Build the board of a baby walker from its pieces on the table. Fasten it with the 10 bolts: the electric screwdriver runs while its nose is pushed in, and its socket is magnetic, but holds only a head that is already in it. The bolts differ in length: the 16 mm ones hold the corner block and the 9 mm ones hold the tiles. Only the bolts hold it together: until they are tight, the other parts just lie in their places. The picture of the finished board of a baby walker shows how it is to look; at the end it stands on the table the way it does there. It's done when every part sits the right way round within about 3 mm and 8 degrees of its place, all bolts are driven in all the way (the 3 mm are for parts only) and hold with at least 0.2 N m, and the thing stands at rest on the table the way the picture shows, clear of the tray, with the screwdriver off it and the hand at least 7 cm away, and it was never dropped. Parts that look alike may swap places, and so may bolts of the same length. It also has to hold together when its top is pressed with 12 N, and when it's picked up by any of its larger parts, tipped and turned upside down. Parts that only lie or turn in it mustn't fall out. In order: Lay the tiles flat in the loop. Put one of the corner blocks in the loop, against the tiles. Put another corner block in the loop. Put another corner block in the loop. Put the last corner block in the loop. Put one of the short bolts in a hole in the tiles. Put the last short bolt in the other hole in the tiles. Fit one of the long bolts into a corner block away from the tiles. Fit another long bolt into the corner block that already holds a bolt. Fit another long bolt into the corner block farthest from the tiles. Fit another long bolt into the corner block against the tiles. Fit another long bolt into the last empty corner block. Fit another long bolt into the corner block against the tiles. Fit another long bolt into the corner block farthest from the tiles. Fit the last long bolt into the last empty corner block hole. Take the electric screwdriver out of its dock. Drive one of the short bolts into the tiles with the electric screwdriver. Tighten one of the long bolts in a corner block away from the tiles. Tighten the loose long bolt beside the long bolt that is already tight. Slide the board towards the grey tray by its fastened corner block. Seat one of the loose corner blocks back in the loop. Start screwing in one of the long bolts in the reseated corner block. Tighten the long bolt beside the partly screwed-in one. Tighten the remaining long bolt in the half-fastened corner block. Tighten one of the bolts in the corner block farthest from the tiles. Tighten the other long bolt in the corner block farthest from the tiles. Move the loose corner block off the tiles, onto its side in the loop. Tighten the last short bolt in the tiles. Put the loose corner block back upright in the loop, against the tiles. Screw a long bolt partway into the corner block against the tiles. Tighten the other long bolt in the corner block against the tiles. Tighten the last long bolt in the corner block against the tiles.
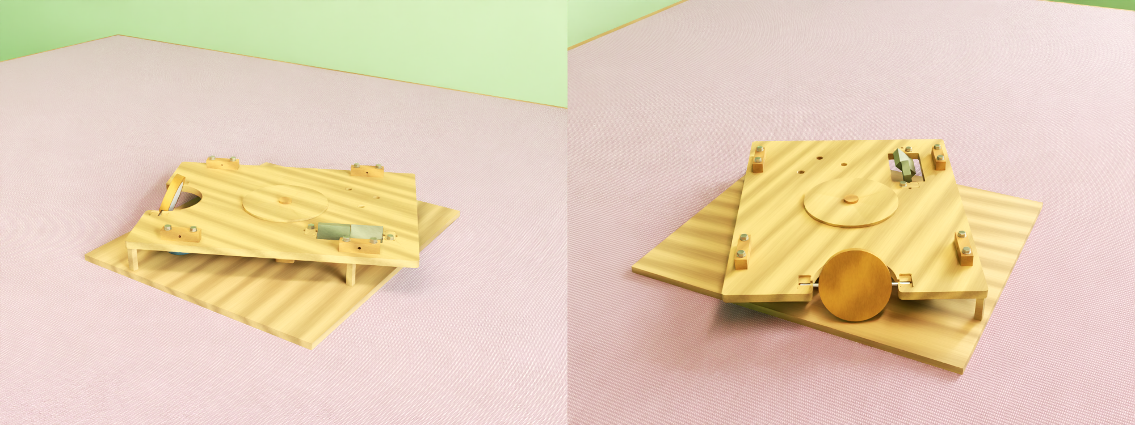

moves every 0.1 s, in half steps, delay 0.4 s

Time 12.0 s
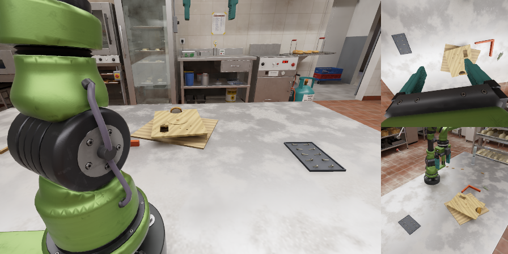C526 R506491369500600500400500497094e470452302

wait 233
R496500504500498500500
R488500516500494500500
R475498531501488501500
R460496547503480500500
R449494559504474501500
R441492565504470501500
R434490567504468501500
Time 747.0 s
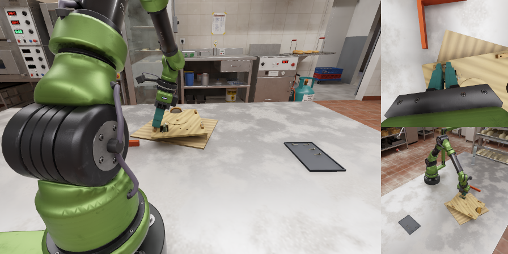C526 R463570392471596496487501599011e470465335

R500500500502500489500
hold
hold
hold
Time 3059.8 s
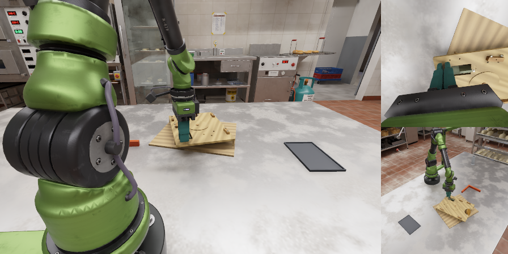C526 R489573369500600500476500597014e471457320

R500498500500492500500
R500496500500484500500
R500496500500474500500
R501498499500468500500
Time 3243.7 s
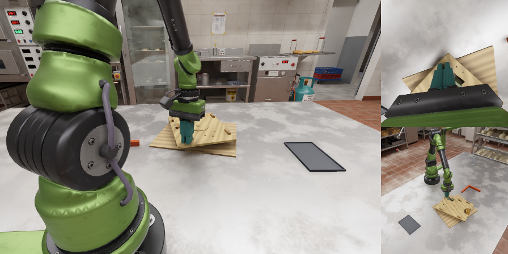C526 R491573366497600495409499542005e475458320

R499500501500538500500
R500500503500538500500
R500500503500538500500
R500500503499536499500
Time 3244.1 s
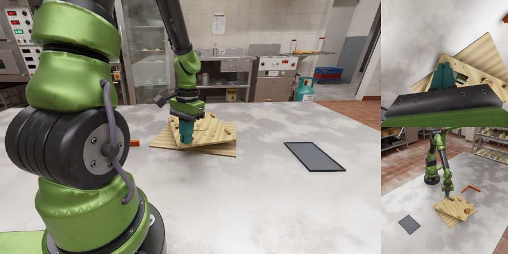C526 R491573366496600496427500568005e474458320

R500500503499536499500
R500500503500534500500
R500500503501528499500e504500498
R501500501501518499515
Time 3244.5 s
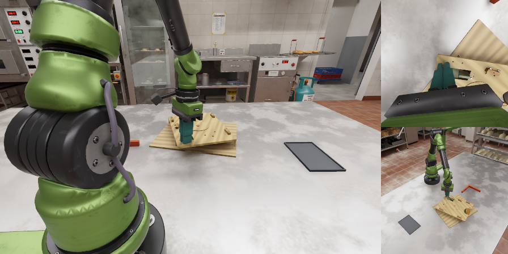C526 R490573367495600498449499586005e473458320

R501500501500508500507
hold
hold
hold
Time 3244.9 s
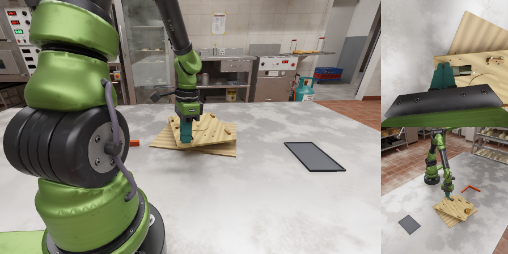C526 R490573367495600498471500596005e473458321

hold
R500500500500498500500
R499500499500490500500
R500500497500482500500
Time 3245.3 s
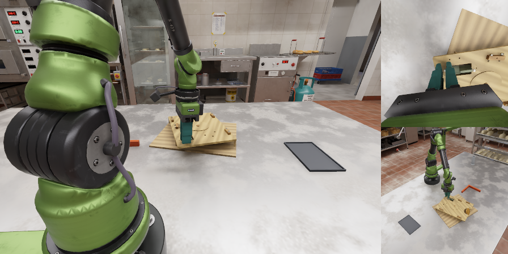C526 R490573368495600498475500597012e473458321

R500500497500472500500
R500500497500464500500
R500500497500462500500
R503500497500462500500
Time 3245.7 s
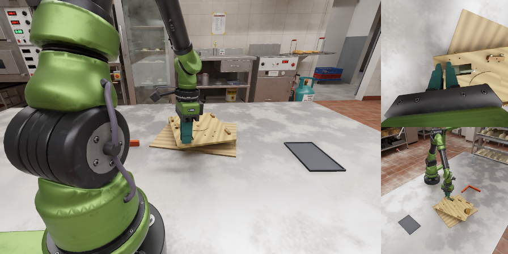C526 R490573368495600498472500596012e473458321

R503500497500462500500
R501500499500462500500
R503500497500462500500
R503500497500462500500
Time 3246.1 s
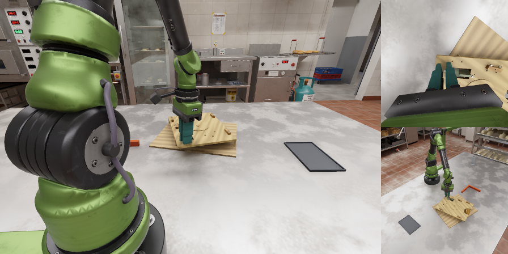C526 R490573367495600497450500587012e474458320

R501500499500464500500
R501500499500464500500
R503500500500462500500
R503500500500462500500
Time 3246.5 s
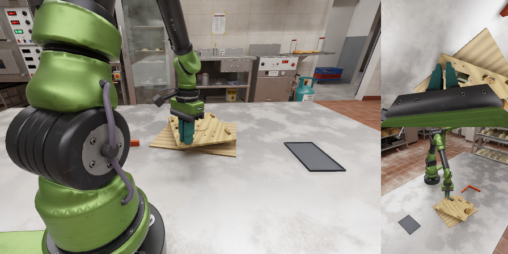C526 R491573366496600496428500569012e475458320

R504500498500464500500
R504500498500464500500
R503500497500462500500
R501500499500462500500
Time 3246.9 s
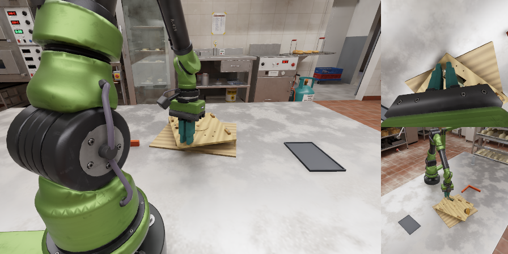C526 R491573366497600495412500547012e476458320

R503500500500464500500
R503502500500466500500
R501500501500472500500
R503500500500482500500
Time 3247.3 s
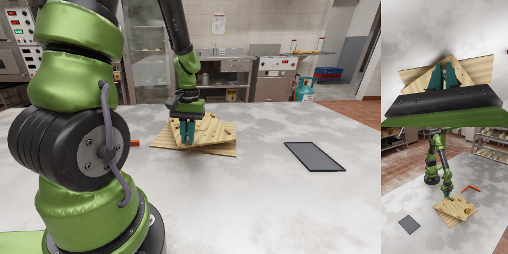C526 R492573366499600495402500520012e477458319

R503500500500492500500
R500500500
hold
hold
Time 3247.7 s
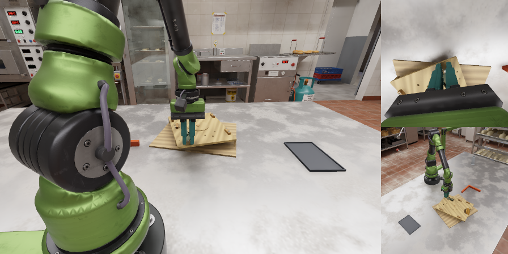C526 R492573366500600495400500496012e478458319

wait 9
R500500500500500500497
R500500500500500500508
hold
hold
hold
R500500500500500500497
hold
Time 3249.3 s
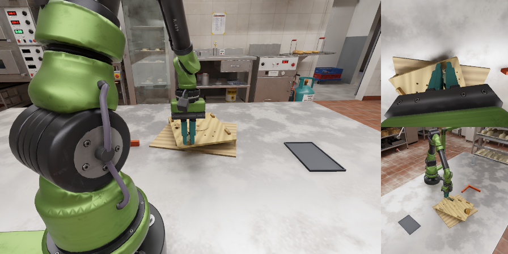C526 R493573366500600495400500492012e478458319

hold
hold
hold
R500500500500500500497
hold
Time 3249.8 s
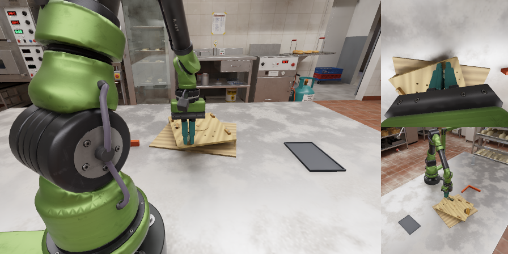C526 R493573366500600495400500492006e478458319

hold
R500500500500506500508
R500500500500516500500
R499500499500526500500
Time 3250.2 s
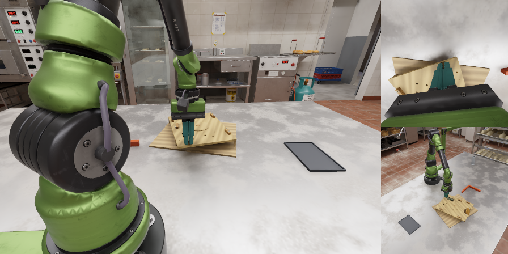C526 R493573366500600495400500492005e478458319

R499500499500534500500
R499500499500536500500
R499500499500538500500
R497500500500538500500
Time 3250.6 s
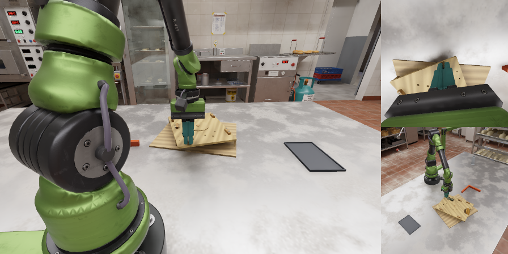C526 R492573366499600495400499500005e478458319

R499500501499538499500
R499502501499538499500
R499502501500538500500
R499502501500538500500
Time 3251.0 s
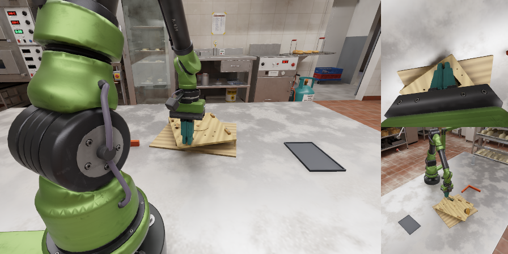C526 R492573366498600495404499527005e477458319

R499502501500538500500
R499502501501536499500
R499500501501536499500
R499500501500538500500
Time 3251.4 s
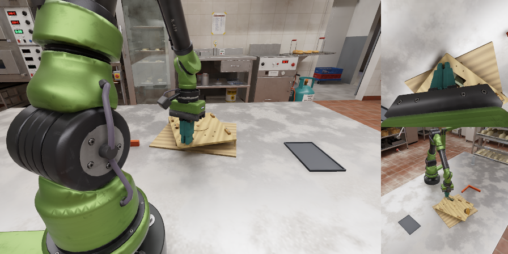C526 R491573366497600495415499552005e476458320

R499500501500538500500
R499500501499538499500
R497500503499538499500
R500500503500538500500
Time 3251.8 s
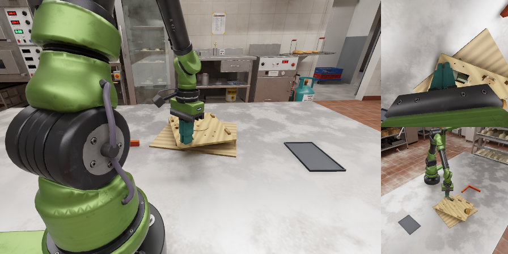C526 R491573367496600497432499574005e475457320

R500498503500536500500
R500498503500530500500
R500500503500522500514
R499500501500512500507
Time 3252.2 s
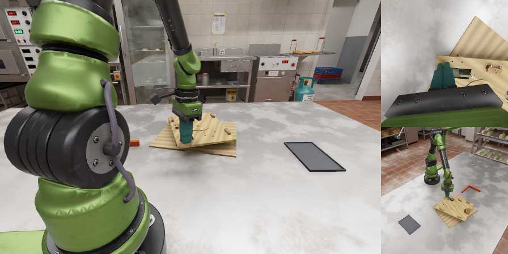C526 R490573367495600498456500590005e473458320

hold
hold
hold
R500500500500500500497
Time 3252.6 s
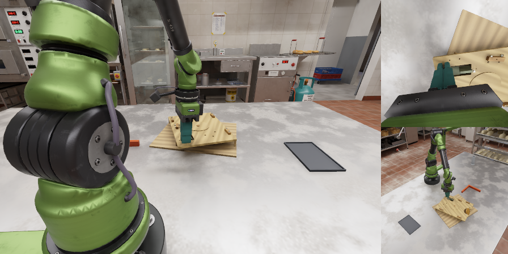C526 R490573367495600498475500597005e473458321

hold
R501500499500492500500
R501498499500484500500
R501498499500474500497
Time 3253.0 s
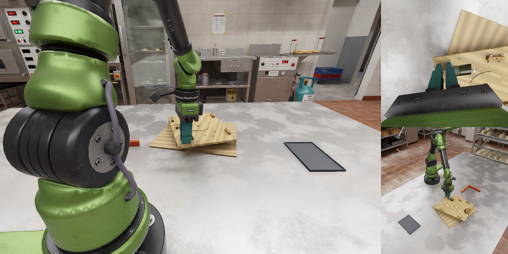C526 R490573368495600498475500597012e472458321

R501500499500468500500
R501500499500464500500
R501500499500462500500
R503500497501462501500
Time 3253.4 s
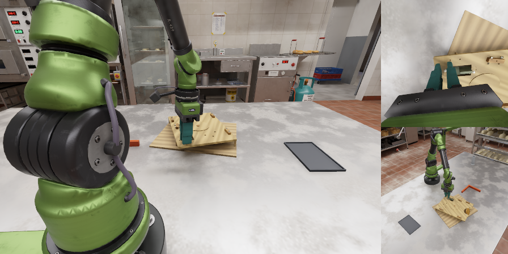C526 R490573367495600498468500595016e473458321

R501500496500462500500
R501500496500462500500
R500500500500462500500
R501500499500462500503
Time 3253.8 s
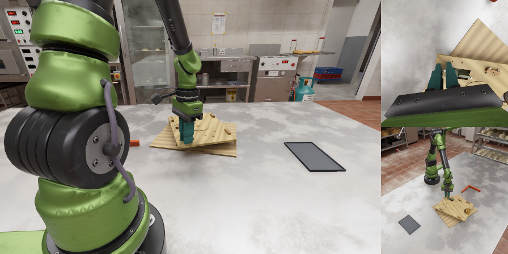C526 R491573367496600497444500583013e474458320

R503500497500464500500
R501500496500464500500
R501500499500462500497
R501500501500462500500
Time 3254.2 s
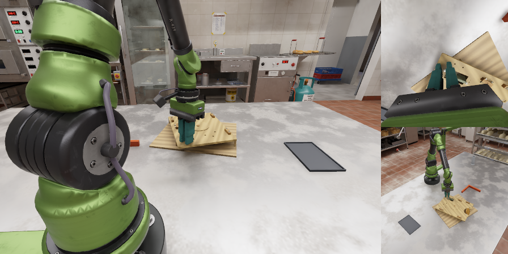C526 R491573366497600496423500563013e475458320

R501500501500464500500
R503500500500464500500
R504500498500462500500
R504500498500462500500
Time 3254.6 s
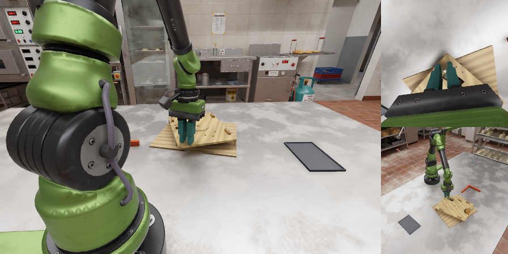C526 R491573366498600495408500540016e475457320

R503500500500464500500
R503500500500470500500
R504500498500478500503
R501500499500488500500
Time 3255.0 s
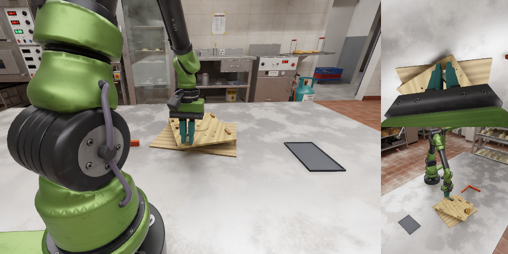C526 R492573366499600495401500513013e476458319

hold
hold
R500500500500500500497
hold
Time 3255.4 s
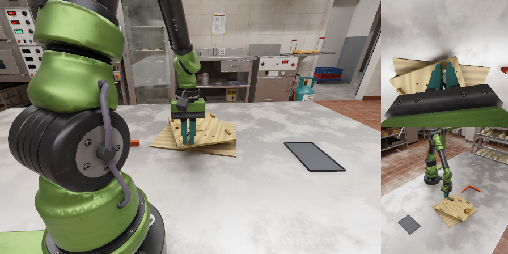C526 R493573366500600495400500493013e477458319

hold
hold
hold
hold
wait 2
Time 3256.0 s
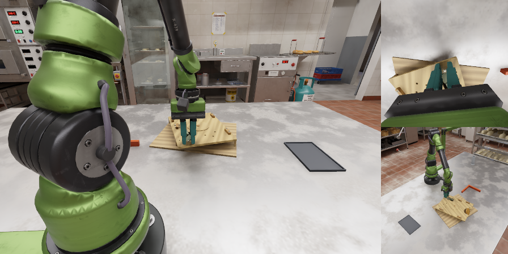C526 R493573366500600495400500492013e477458319

R500500500500500500503
hold
hold
hold
R500500500500500500497
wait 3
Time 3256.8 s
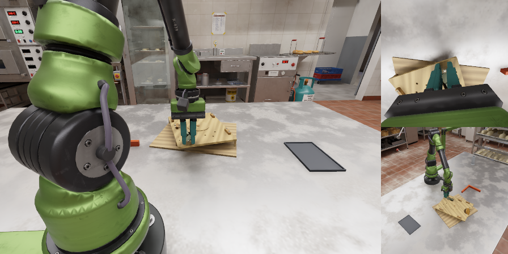C526 R493573366500600495400500492016e477458319

hold
R500500500500500500497
hold
R500500500500500500497
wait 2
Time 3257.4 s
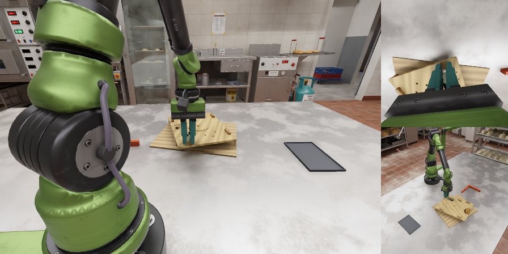C526 R493573366500600495400500492010e477458319

R500500500500500500497
hold
hold
R500500500500500500508
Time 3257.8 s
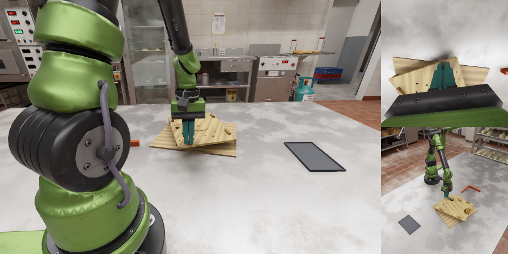C526 R493573366500600495400500492005e477458319

hold
hold
R501502499500508500500
R500502497500516500500
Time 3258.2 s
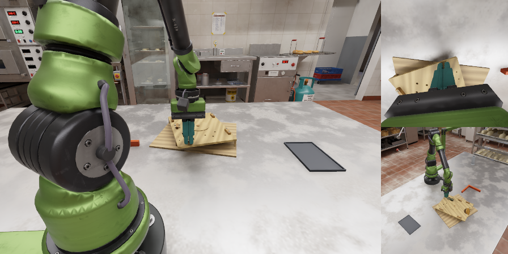C526 R493573366500600495400500492005e477458319

R499502499500526500500
R499500499500534500500
R499500499500538500500
R497500500500538500500
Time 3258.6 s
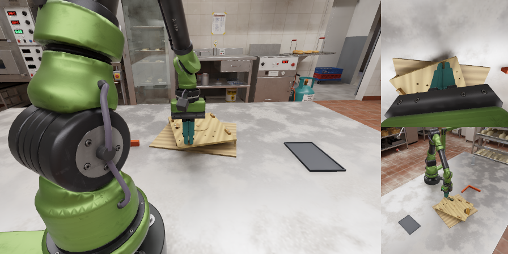C526 R493573366500600495400500496005e477458319

R497500500499538499500
R497500500500538500500
R497500500500538500500
R497500500499538501500
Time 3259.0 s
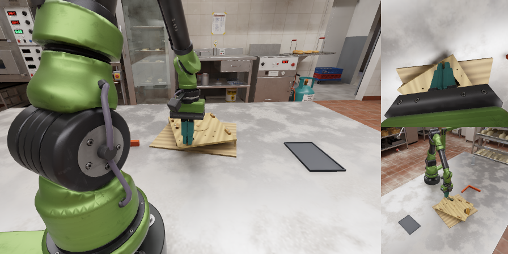C526 R492573366499600496402500520005e476457319

R497500500499538501500
R499500501500536500500e503500500
R499500501499536499500
R499500501500538500500
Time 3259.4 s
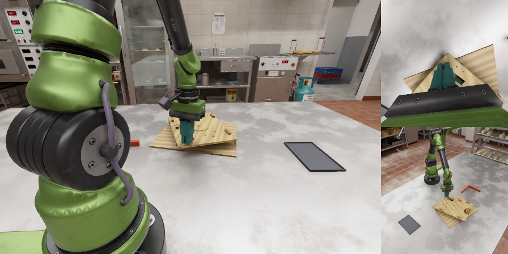C526 R491573366498600496412500547005e475457319

R499500501500538500500
R499500501500538500500
R499502501500538500500
R499502501500536500500
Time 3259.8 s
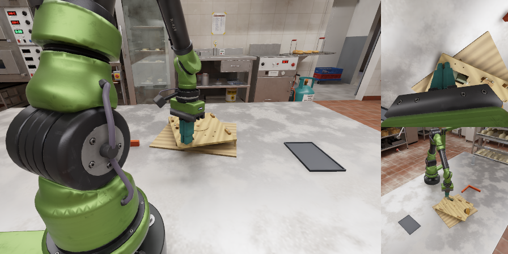C526 R491573366496600496428500569005e475457320

R499502501499536499500
R499502501499536499500
R500502500500530500500
R500500500500522500514
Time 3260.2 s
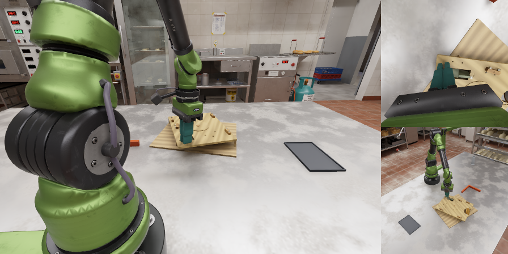C526 R491573367495600498450499587005e474457320

R501500499500512500507
hold
hold
R500500500500498500497
